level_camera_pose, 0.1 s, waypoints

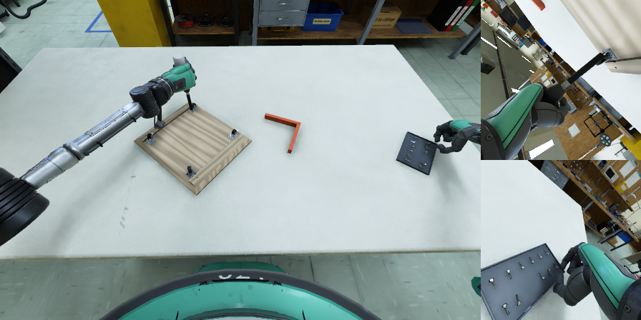R 642 534 403, 1 100 8, 16 -8 98, 2, tips 18 35 107, 18 59 108, 6 43 74, -10 40 66, -22 39 60. L -195 397 615, -27 6 96, -95 -15 -25, 0, tips 35 -63 103, 20 -37 69, 5 -36 69, -9 -32 65, -21 -30 63. Base. Head 0 52. Camera 560, 0 84 54, 100 0 0
R661633351501600508516492598002t500500500i500500500m500500500r500500500l500500500 L451599404473506596405485475000t500500500i500500500m500500500r500500500l500500500 B500500500 E500500

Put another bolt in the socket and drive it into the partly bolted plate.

L452600404473507596404485475000t500498500i501492486m500493488r499491487l499491487
